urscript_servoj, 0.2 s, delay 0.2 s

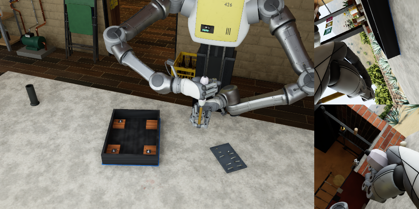R joints 61 44 -82 98 24 29 133, 560 81 336, -59 80 4, 81 59 3, 0, tips 23 65 114, 22 44 70, 6 43 70, -11 40 65. L joints 42 42 -85 104 -54 -45 35, 605 27 134, 97 4 -23, -7 99 -8, 0, tips 19 -46 122, 20 -55 123, 7 -48 70, -11 -45 63. Torso joints 754. Base. Camera 1455 127 863, -77 -25 -59, -32 95 0
servoj([1.0706, 0.7690, -1.4321, 1.7188, 0.4270, 0.5042, 2.3219]) # right
rq_move(255) # right
set_thumb([0.023, 0.065, 0.114]) # right
set_index([0.022, 0.044, 0.070]) # right
set_middle([0.006, 0.043, 0.070]) # right
set_ring([-0.011, 0.040, 0.065]) # right
servoj([0.7282, 0.7312, -1.4870, 1.8206, -0.9448, -0.7812, 0.6054]) # left
rq_move(255) # left
set_thumb([0.019, -0.046, 0.122]) # left
set_index([0.020, -0.055, 0.123]) # left
set_middle([0.007, -0.048, 0.070]) # left
set_ring([-0.011, -0.045, 0.063]) # left
set_torso([0.754])
set_base([0.000, 0.000, 0.0000])

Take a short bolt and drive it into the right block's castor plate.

servoj([1.0733, 0.7712, -1.4334, 1.7213, 0.4245, 0.5008, 2.3217]) # right
set_thumb([0.024, 0.069, 0.112]) # right
set_index([0.023, 0.050, 0.062]) # right
set_middle([0.005, 0.050, 0.064]) # right
set_ring([-0.011, 0.047, 0.057]) # right
servoj([0.7062, 0.7416, -1.4987, 1.8993, -0.8761, -0.8432, 0.5395]) # left
set_thumb([0.021, -0.065, 0.112]) # left
set_index([0.024, -0.036, 0.111]) # left
set_middle([0.007, -0.048, 0.071]) # left
set_ring([-0.011, -0.046, 0.062]) # left
